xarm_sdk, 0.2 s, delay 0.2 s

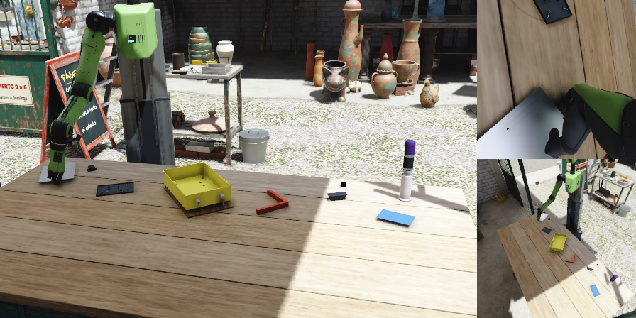R 480 -374 777, -44 -43 -79, 84 12 -53, 23, tips 17 21 106, 16 74 108, 6 43 74, -10 40 66. Base. Camera 2491 175 1590, -92 11 -37, 13 99 -3
arm.set_servo_cartesian([480.0, -374.5, 776.8, -145.9, 18.2, 109.9])
arm.set_gripper_position(200)
arm.move_thumb(16.9, 21.2, 106.3)
arm.move_index(16.2, 74.2, 108.1)
arm.move_middle(6.4, 43.3, 73.9)
arm.move_ring(-9.9, 40.1, 66.3)
base.move(0.0, 0.0, 0.0)

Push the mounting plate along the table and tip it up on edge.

arm.set_servo_cartesian([472.8, -377.0, 780.2, -138.8, 14.1, 112.3])
arm.set_gripper_position(188)
arm.move_thumb(16.4, 21.7, 106.6)
arm.move_index(17.2, 70.8, 108.0)
arm.move_middle(6.4, 43.4, 73.6)
arm.move_ring(-9.9, 40.1, 66.4)
